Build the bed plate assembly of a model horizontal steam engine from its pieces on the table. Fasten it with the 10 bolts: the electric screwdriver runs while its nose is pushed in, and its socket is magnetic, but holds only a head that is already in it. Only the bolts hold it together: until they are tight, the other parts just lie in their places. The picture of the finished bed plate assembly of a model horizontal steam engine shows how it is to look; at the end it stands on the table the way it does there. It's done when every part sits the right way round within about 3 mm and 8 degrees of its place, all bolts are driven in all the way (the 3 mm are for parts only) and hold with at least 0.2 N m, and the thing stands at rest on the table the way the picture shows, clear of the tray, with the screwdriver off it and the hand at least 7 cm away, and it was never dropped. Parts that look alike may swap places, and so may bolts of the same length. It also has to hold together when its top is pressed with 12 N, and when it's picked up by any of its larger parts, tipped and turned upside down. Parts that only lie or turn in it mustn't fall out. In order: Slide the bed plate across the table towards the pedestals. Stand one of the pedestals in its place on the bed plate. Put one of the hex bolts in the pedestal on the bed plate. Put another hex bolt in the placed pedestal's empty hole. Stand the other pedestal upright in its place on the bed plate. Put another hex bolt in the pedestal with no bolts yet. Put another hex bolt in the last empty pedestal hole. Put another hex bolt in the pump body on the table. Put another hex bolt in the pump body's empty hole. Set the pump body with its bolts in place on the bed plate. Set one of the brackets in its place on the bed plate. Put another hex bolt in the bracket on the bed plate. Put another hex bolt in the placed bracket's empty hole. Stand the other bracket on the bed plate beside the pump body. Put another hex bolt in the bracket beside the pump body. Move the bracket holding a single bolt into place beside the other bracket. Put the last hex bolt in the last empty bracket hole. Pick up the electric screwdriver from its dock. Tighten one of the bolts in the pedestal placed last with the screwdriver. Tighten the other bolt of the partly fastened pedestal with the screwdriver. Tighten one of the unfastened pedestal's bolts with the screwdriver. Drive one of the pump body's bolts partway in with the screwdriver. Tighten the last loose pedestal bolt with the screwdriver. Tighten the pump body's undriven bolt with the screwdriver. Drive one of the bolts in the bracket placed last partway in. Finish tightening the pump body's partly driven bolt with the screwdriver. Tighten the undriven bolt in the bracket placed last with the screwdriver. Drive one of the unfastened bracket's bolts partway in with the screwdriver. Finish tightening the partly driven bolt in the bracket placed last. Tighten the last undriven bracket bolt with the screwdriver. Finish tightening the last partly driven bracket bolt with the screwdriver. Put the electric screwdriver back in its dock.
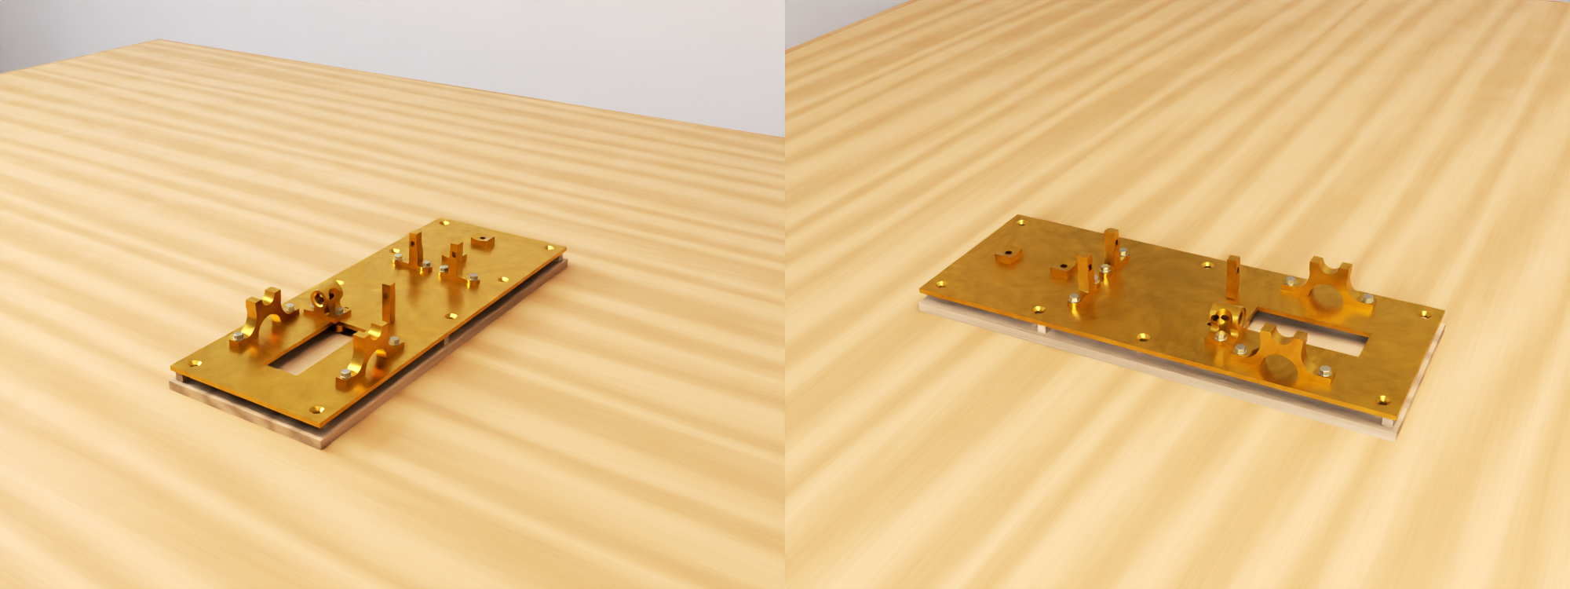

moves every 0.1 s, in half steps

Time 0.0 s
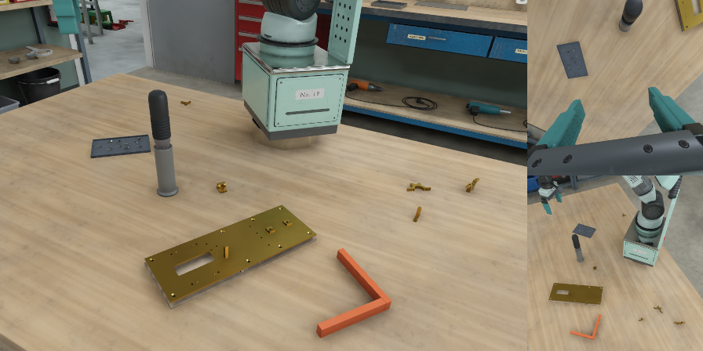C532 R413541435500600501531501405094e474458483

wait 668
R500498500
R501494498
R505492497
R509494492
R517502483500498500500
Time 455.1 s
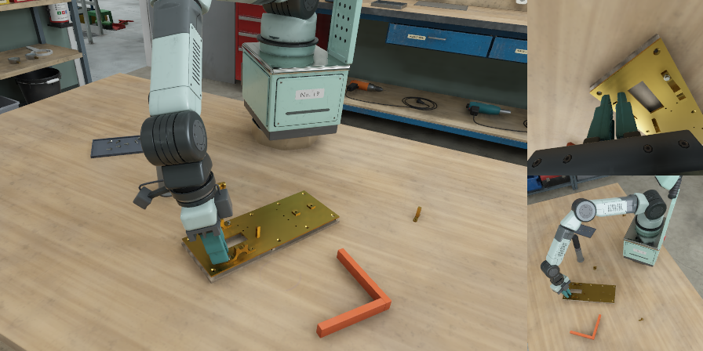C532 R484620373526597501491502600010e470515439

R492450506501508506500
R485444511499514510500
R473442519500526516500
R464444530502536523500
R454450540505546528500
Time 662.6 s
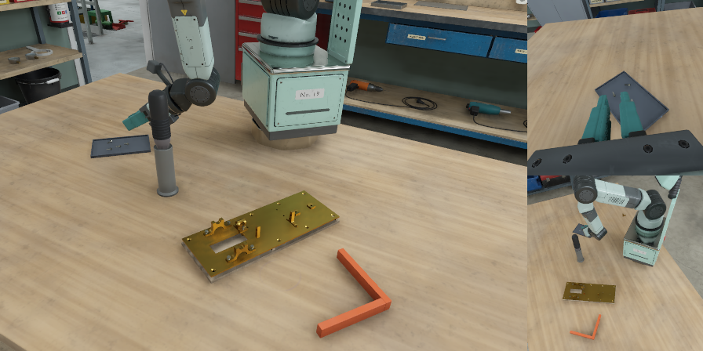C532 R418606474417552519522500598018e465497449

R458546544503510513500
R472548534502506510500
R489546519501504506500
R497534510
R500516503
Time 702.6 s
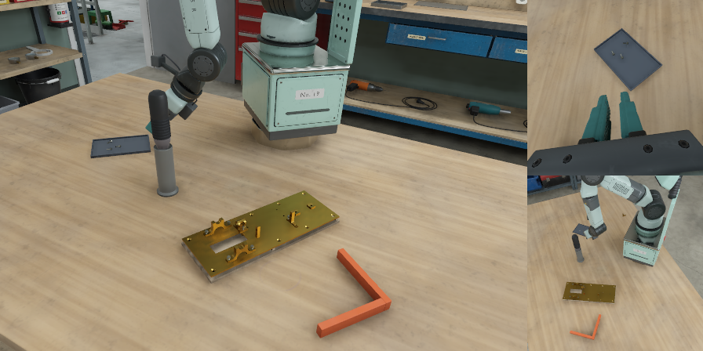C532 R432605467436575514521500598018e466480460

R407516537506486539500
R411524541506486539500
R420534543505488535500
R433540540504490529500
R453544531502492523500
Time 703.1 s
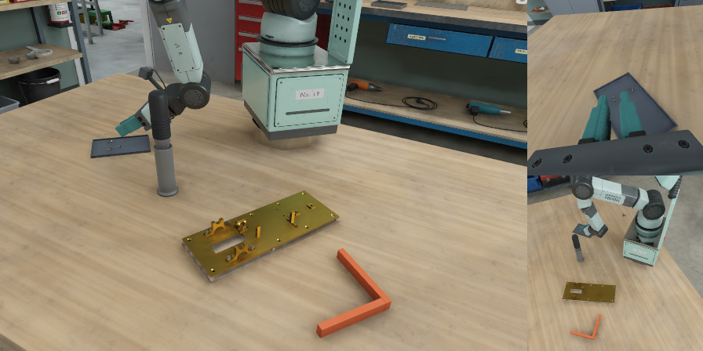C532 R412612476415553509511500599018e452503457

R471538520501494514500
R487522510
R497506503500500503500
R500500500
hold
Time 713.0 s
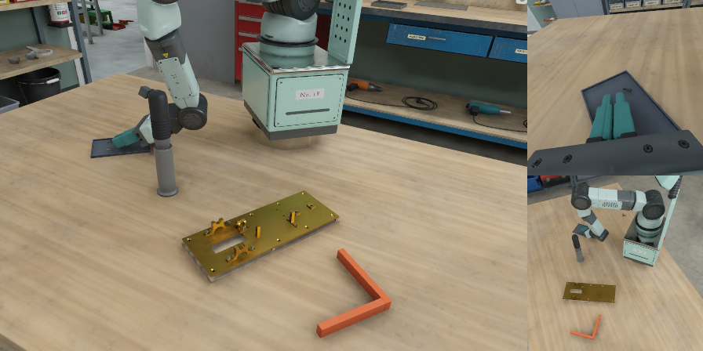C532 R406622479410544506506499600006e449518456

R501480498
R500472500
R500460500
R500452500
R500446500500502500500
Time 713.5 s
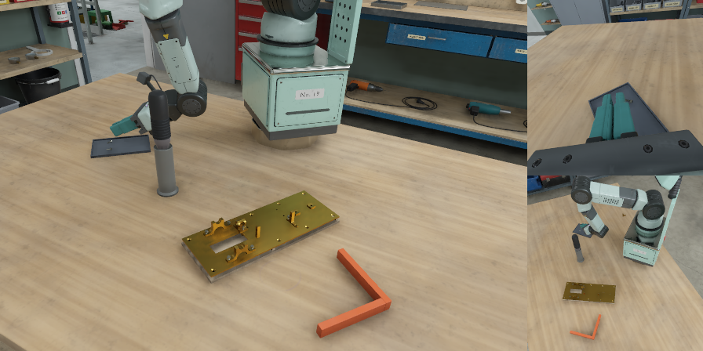C532 R406612479411544506506500600006e450509457

R503440500498506499500
R514434493500512497500
R527428486499518494500
R545424475499530492500
R557424466497542487500
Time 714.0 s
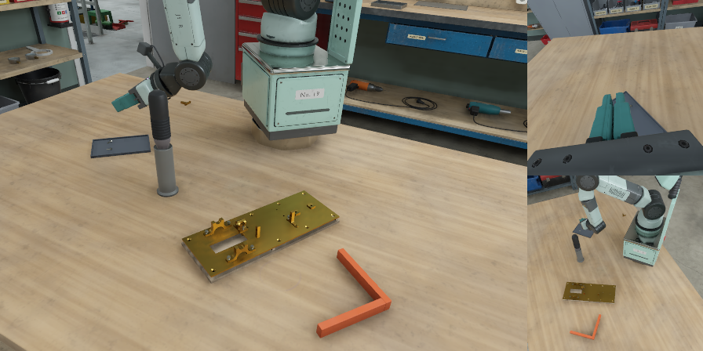C532 R413593476415549522524500597006e461486459

R567428457494550485500
R571430455493554484500e565420528
R574430458490560484500
R576428462487566481500
R576430462484566482500
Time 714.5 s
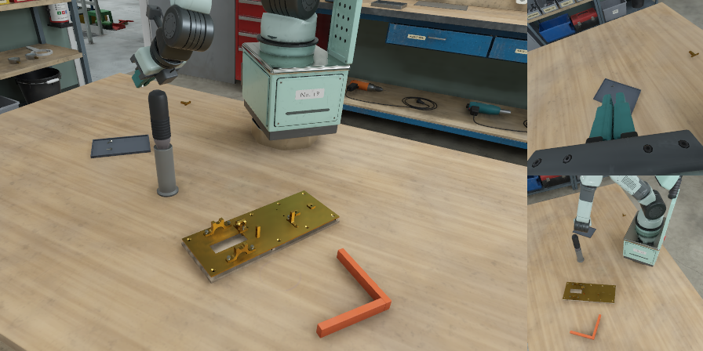C532 R430576466440561552566501575006e478465466

R574436465484566484500
R574440468483568486500
R571446474481568489500
R566454477481564492500
R566460474480566493500
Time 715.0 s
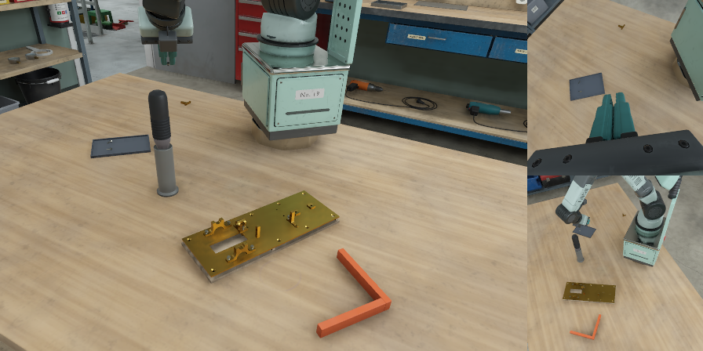C532 R451559458487578562598500520006e482458474

R561470473480566496500
R557478475480566499500
R553488471477568502500
R550498469478566505500
R548502467481566507500
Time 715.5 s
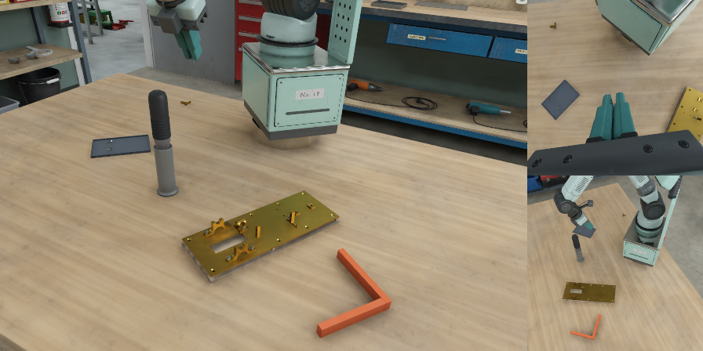C532 R466556450518589542592500461006e486453481

R547502466482566509500
R546502463483566512500
R546500460483564514500
R546502455484564516500
R544506451486564517500
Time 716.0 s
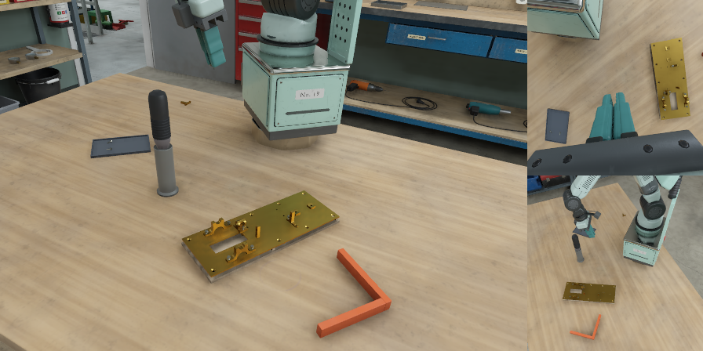C532 R479556439523596515553500415006e493448486

R545514446489562519500
R547522443491564521500
R549532442493564520500
R548542439496564520500
R551548436499564520500
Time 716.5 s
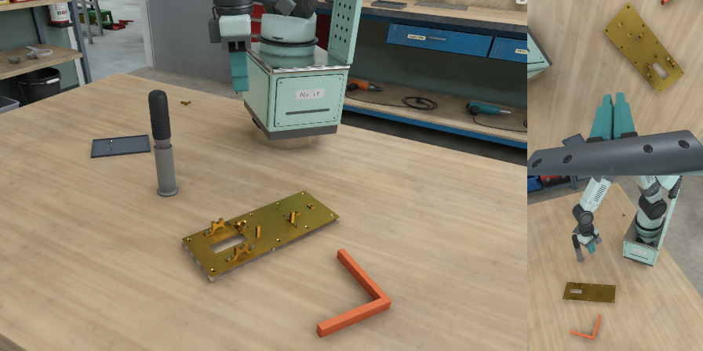C532 R491563425509600500503500400006e501448481

R554552436500564521500
R559556435505564522500
R562562435506564521500
R564566436507564519500
R567570436509562518500
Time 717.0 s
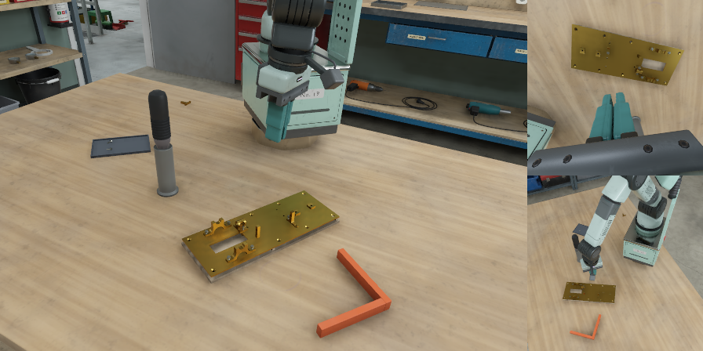C532 R508581405489599506442499419006e518460459

R559570445511552515500
R551572457509544511500
R540572471506534508500
R528568482505522504500
R516564490503512503500
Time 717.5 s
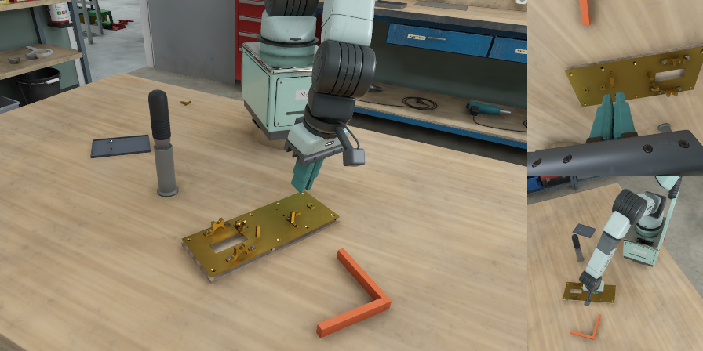C532 R520600396485597518419499441006e532481441

R508558496502506501500
R503554500
R503554503
R502550501
R501540498
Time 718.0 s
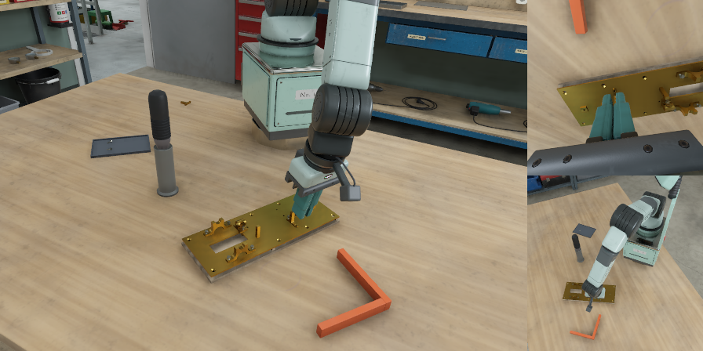C532 R521614396485597519418499443006e534491435

R500532497
R500526500
R500520500
R500516500
R500510500
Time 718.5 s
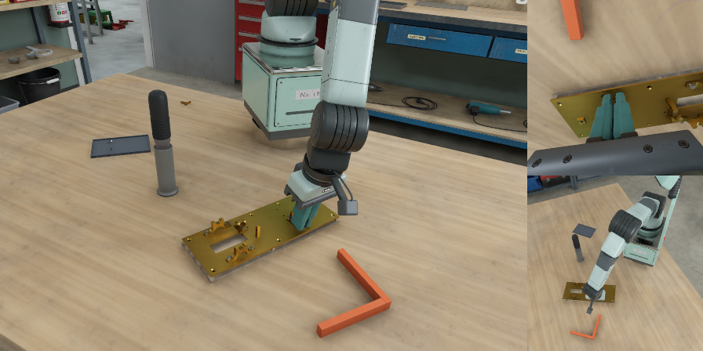C532 R521620396485597519418499443006e534497433

hold
hold
hold
hold
hold
hold
R500502500
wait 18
R500498500
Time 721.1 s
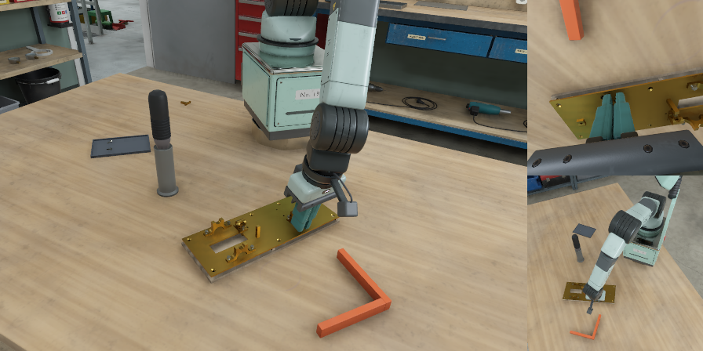C532 R521621396485597519418499443006e534497433

R500500500
hold
R500504500
R500504500
R499506502
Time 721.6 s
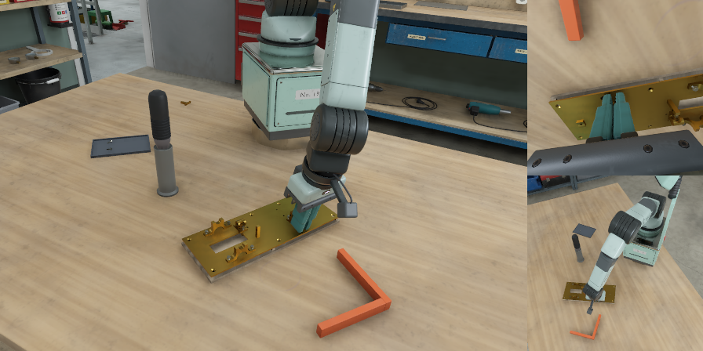C532 R521621396485597519418499443006e534497432

R499506502
hold
R500504500
R500506500
R500506500
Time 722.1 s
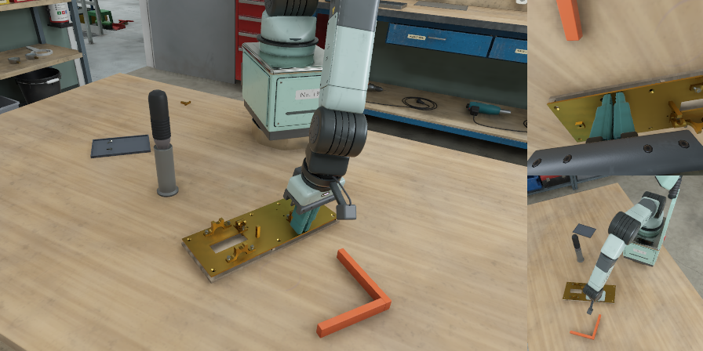C532 R520622397485597519418499443006e534498432

hold
hold
R500504500
hold
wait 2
Re524506502
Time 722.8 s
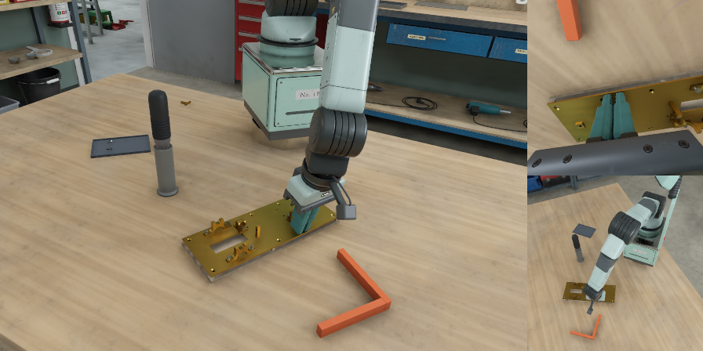C532 R520622397485597519418499443006e534498432

hold
R500500500
hold
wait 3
R501502498
R501504498
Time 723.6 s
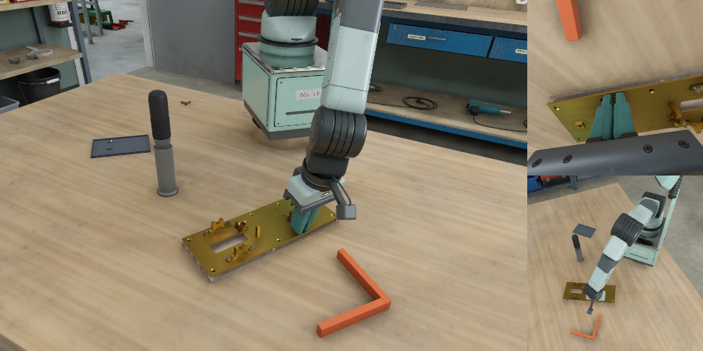C532 R520622396485597519418499443006e537499432

R502506501
hold
R502504501
hold
hold
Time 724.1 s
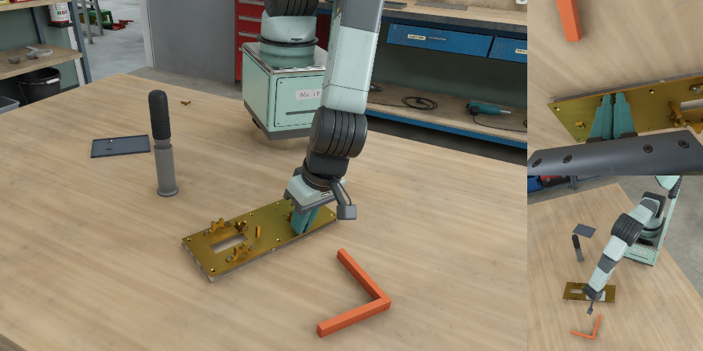C532 R521622396485597519418498443006e537499433

hold
hold
R502504501500500500514e517506501
R502504501500500500504
hold
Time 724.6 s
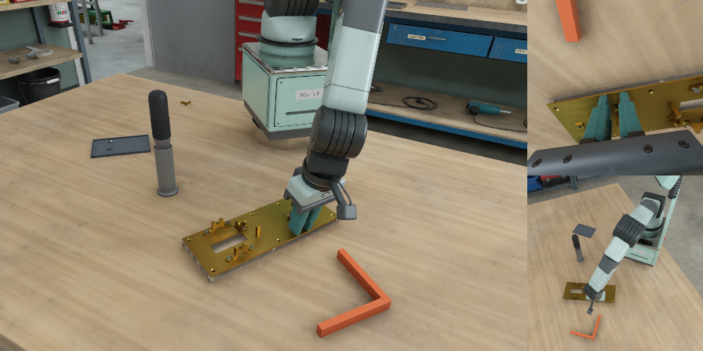C532 R520622396485597518418498443020e539499433

hold
R497504500
hold
R497504500500500500500
hold
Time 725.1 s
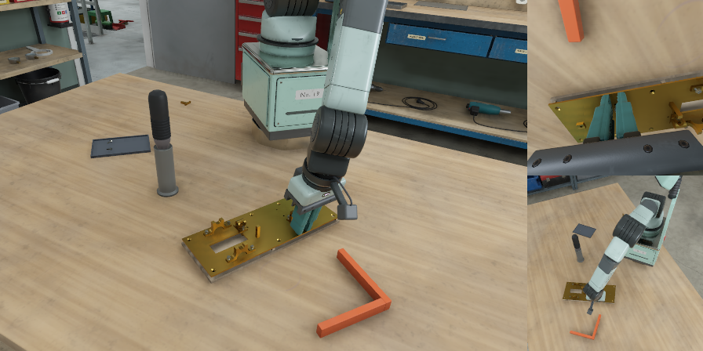C532 R521622396485597519418499442011e539499433

hold
hold
hold
hold
hold
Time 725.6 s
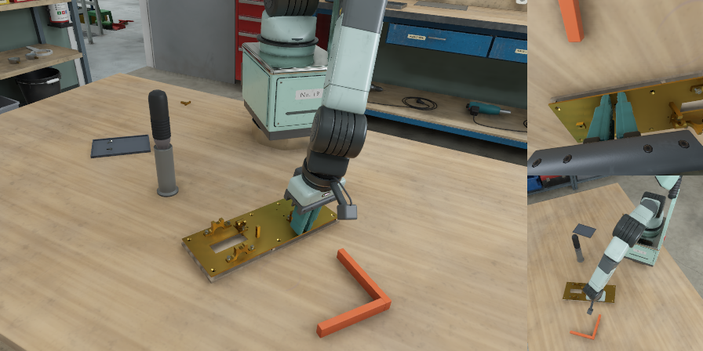C532 R521622396486597518418499442010e539499433

hold
hold
hold
hold
hold
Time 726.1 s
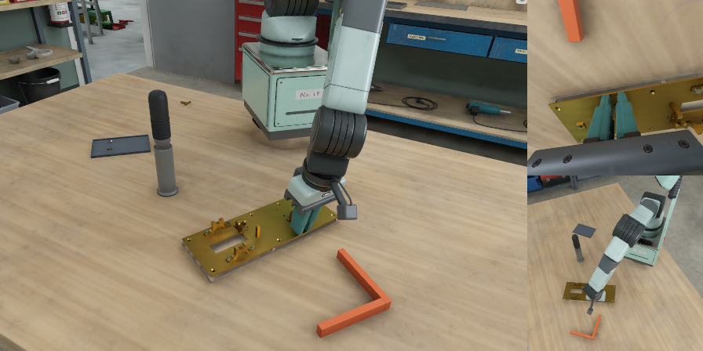C532 R521622396486597518418499442010e539499433

hold
hold
hold
hold
hold
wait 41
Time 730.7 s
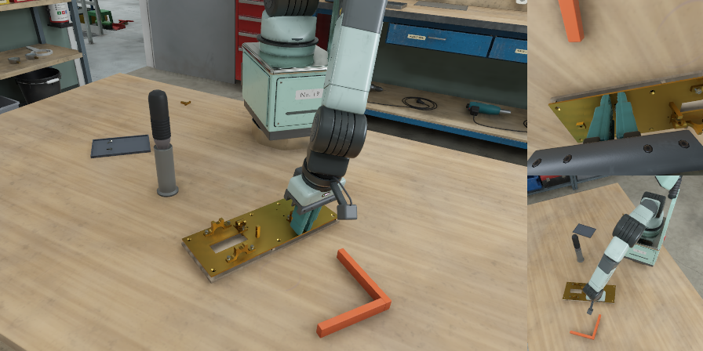C532 R521622396486597518418499442010e539499433

hold
hold
hold
hold
hold
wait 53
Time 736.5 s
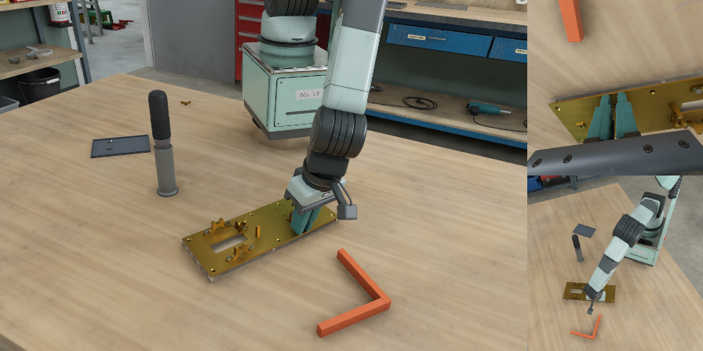C532 R521622396486597518418499442010e539499433

hold
hold
hold
hold
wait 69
R498498499
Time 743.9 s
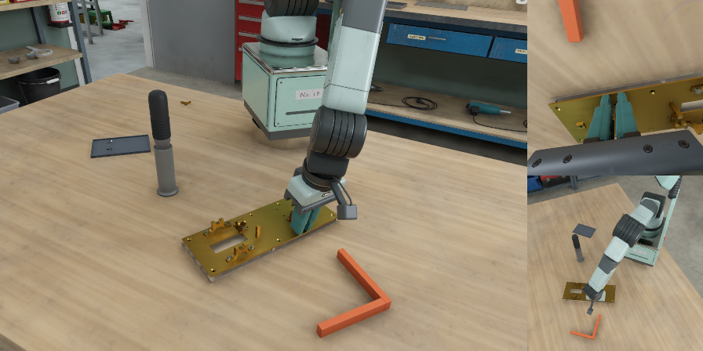C532 R521622396486597518418499442010e539499433

R498490496
R490474494502504501500
R477462494502508501500
R457456495502512501500
R441454495503518503500
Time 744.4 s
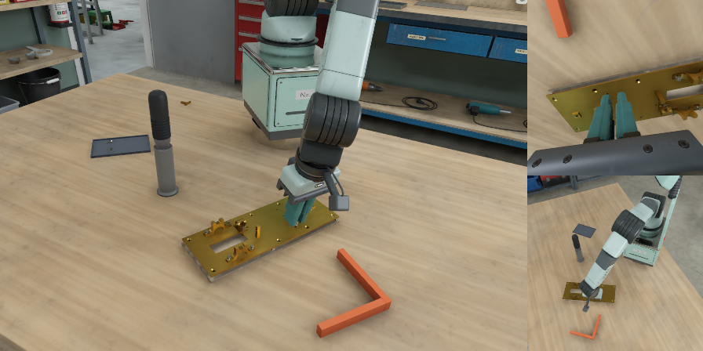C532 R516615395486597520415499447010e536495434

R423454496506524502500
R412460499507528504507
R398470506507530504500
R395484514509532502500
R391496518509532502500
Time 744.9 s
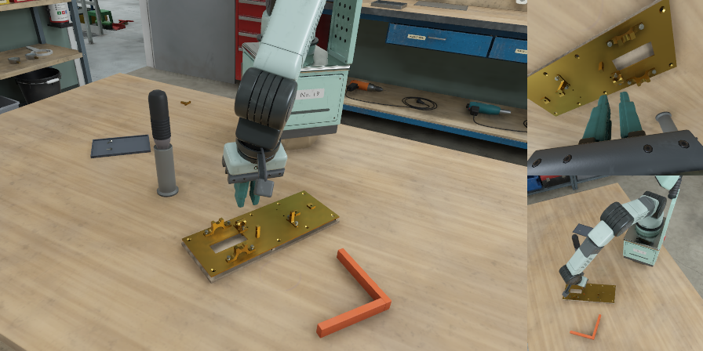C532 R494606395489595528406499467017e523494432

R391500521509532502500
R392500527507532501500
R392498532507532501500
R393500541508532499500
R396502546508532499500
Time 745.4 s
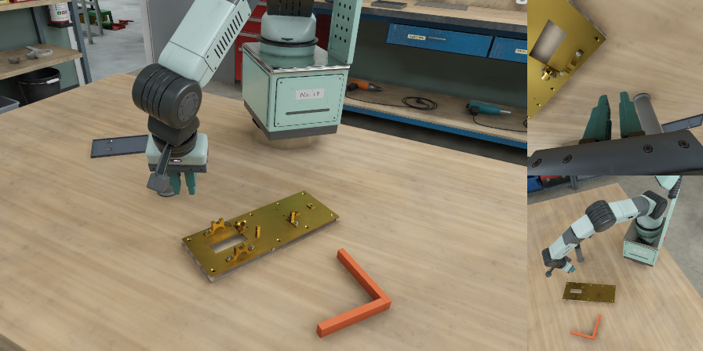C532 R462606404500592538400499500017e503500431

R401502556508532499500
R408500561508532499500
R410502568508532499500
R415504567508530499500
R414504574507532498500
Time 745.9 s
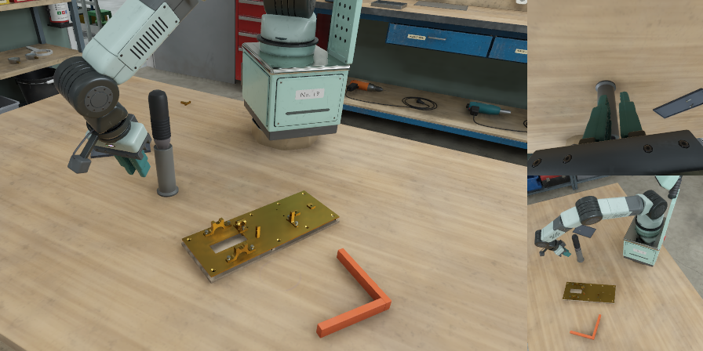C532 R439606419511589543404499527017e483507434

R419500578507532498500
R422500584508532496500
R428500586507532495500
R434500591507532495500
R445498594507530495500
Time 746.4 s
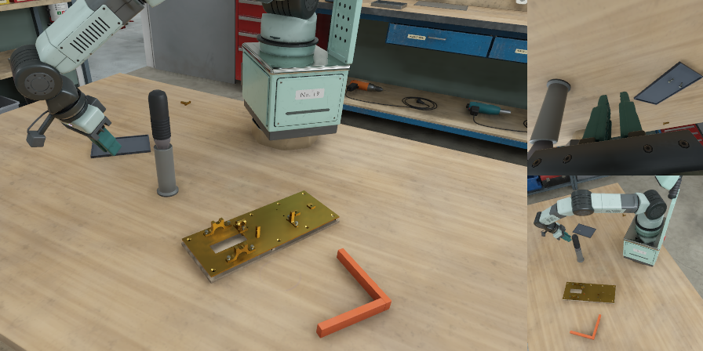C532 R418607441528586543416500555017e463512444

R451498600507532495500
R455500603507534495500
R462500601507532495500
R468498601505532494500
R474498603505532494500
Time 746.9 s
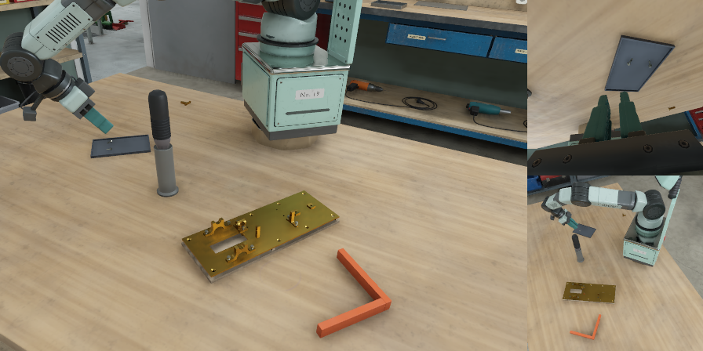C532 R407606467544582538436499577017e448515458

R477500609505532494500
R487500609504532493500
R496498608504532493500
R502498606504532493500
R508500606504532493500
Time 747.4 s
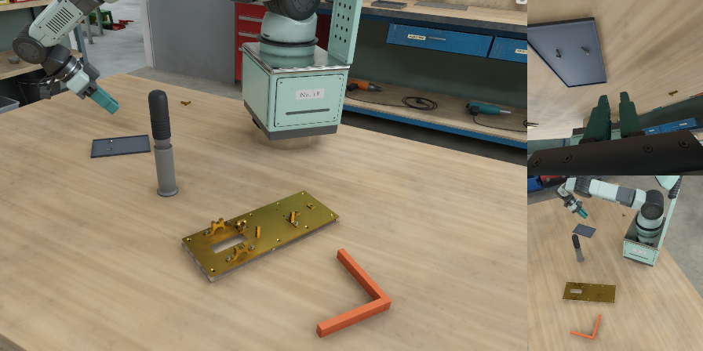C532 R403606499560577523464499593017e436517475

R517500605502532491500
R522498602502532491500
R529498600501532493500
R536500595501532493500
R542502590501532493500
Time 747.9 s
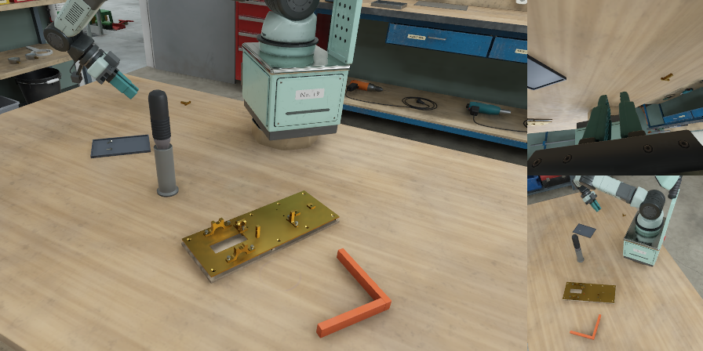C532 R409606525570572505493500600017e429517493

R548502589499532492500
R552504585499532492500
R556506583499532492500
R558514577499532492500
R559524573498530493500
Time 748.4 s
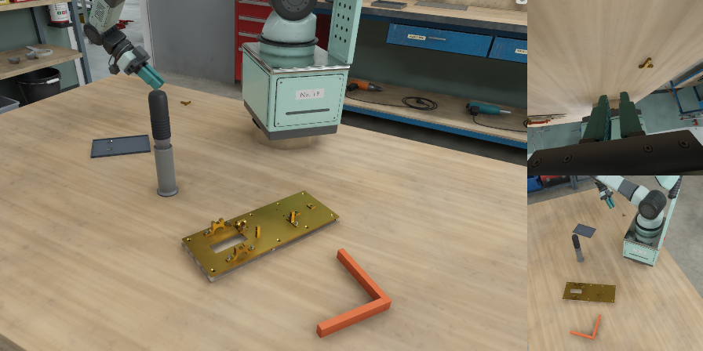C532 R424607548573566482524500597017e426519512

R554532560498528493500
R546538548498524493500
R536542532498518496500
R528544523500512497500
R517532514498506499500
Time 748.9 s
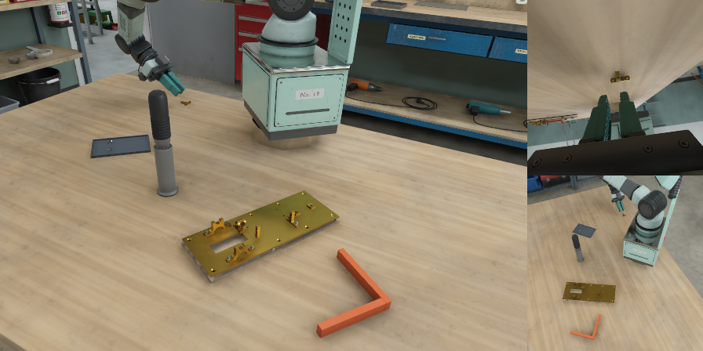C532 R435618560571562466543500590017e426528527

hold
R500502500500500500500
hold
hold
hold
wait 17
